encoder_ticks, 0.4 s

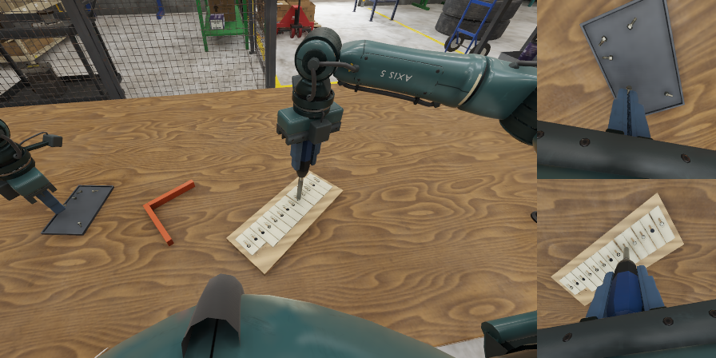R joints 92 38 -87 100 -88 94 -133, 464 -150 143, -1 0 -100, 25 -97 0, 28. L joints 82 58 -92 74 -91 80 -28, 520 417 36, 0 0 -100, -70 -72 0, 2. Torso joints 307. Base. Camera 109 -13 475, 68 -12 -72, -17 -99 0
3093,2480,1056,3182,1051,3118,536,28,2982,2705,999,2886,1007,2962,1726,2,307,0,0,2048

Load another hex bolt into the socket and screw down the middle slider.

3094,2480,1057,3182,1051,3117,537,0,2985,2707,1000,2890,1008,2967,1728,0,307,0,0,2048
